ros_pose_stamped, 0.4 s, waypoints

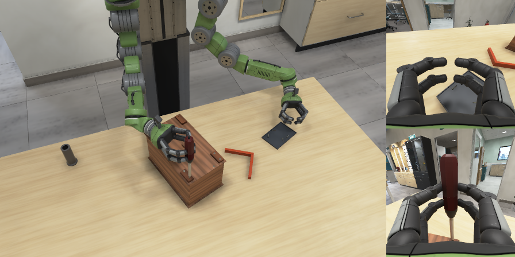R 732 -152 1116, 87 50 7, 50 -87 -3, 23, tips 18 -20 145, 18 18 145, -18 19 145, -18 -20 145. L 567 420 860, 91 -33 -26, -35 -94 0, 12, tips 18 14 131, 18 -14 131, -18 -14 131, -18 14 131. Base. Camera 1341 -361 1988, -61 23 -76, 34 94 0
right_pose: {position: {x: 0.7320, y: -0.1515, z: 1.1161}, orientation: {x: -0.663, y: -0.166, z: -0.703, w: 0.197}}
right_gripper: {position: 0.0226}
right_thumb: {thumb_x: 0.0182, thumb_y: -0.0201, thumb_z: 0.1452}
right_index: {index_x: 0.0184, index_y: 0.0185, index_z: 0.1453}
right_middle: {middle_x: -0.0184, middle_y: 0.0190, middle_z: 0.1454}
right_ring: {ring_x: -0.0184, ring_y: -0.0196, ring_z: 0.1452}
left_pose: {position: {x: 0.5669, y: 0.4201, z: 0.8603}, orientation: {x: 0.780, y: -0.140, z: 0.601, w: 0.107}}
left_gripper: {position: 0.0119}
left_thumb: {thumb_x: 0.0184, thumb_y: 0.0139, thumb_z: 0.1307}
left_index: {index_x: 0.0184, index_y: -0.0140, index_z: 0.1305}
left_middle: {middle_x: -0.0184, middle_y: -0.0138, middle_z: 0.1306}
left_ring: {ring_x: -0.0184, ring_y: 0.0136, ring_z: 0.1307}
base: {forward: 0.0000, left: 0.0000, turn_left: 0.000}

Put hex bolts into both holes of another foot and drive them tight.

right_pose: {position: {x: 0.7319, y: -0.1519, z: 1.1259}, orientation: {x: -0.662, y: -0.166, z: -0.704, w: 0.198}}
right_gripper: {position: 0.0077}
right_thumb: {thumb_x: 0.0183, thumb_y: 0.0028, thumb_z: 0.1342}
right_index: {index_x: 0.0164, index_y: -0.0155, index_z: 0.1273}
right_middle: {middle_x: -0.0204, middle_y: -0.0151, middle_z: 0.1274}
right_ring: {ring_x: -0.0184, ring_y: 0.0143, ring_z: 0.1272}
left_pose: {position: {x: 0.5667, y: 0.4201, z: 0.8603}, orientation: {x: 0.779, y: -0.140, z: 0.601, w: 0.106}}
left_gripper: {position: 0.0117}
left_thumb: {thumb_x: 0.0184, thumb_y: 0.0138, thumb_z: 0.1308}
left_index: {index_x: 0.0184, index_y: -0.0138, index_z: 0.1303}
left_middle: {middle_x: -0.0184, middle_y: -0.0139, middle_z: 0.1305}
left_ring: {ring_x: -0.0184, ring_y: 0.0137, ring_z: 0.1306}
